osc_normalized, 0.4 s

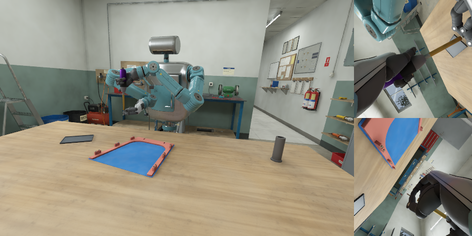R 515 -45 155, 69 -69 -19, 71 71 0, 0, tips 17 40 106, 19 52 108, 6 45 63. L 559 -50 311, 89 -28 -36, 31 95 3, 0, tips 65 -96 79, 21 -32 77, 5 -28 63. Base. Camera 1191 588 353, -89 -39 -24, -41 91 4

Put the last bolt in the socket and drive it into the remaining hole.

[0.000, 0.000, 0.000, 0.000, 0.000, 0.000, 1.00, 0.000, 0.000, 0.000, 0.000, 0.000, 0.000, 0.000, 0.000, 0.000, -0.002, -0.003, -0.021, 0.000, 0.000, 0.000, 1.00, 0.000, 0.000, 0.000, 0.000, 0.000, 0.000, 0.000, 0.000, 0.000, 0.000, 0.000, 0.000]
